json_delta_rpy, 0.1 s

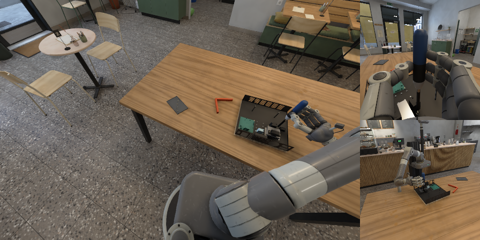R 573 -349 193, 70 71 12, 71 -70 -4, 26, tips 0 -26 176, 30 21 177, 0 23 177, -30 23 178. Base. Head 12 56. Camera 10 171 788, 55 12 -83, 21 -98 0

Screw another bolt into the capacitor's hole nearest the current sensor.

{"arm": {"position": {"x": -0.1, "y": -0.3, "z": -1.2}, "grip": 0.07}}
